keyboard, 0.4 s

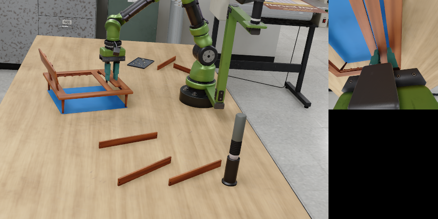R -156 647 1763, 1 100 -3, 90 0 43, 23. Camera 748, 4 40 92, 100 -10 0

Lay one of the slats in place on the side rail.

> a1 f9 w1 x23
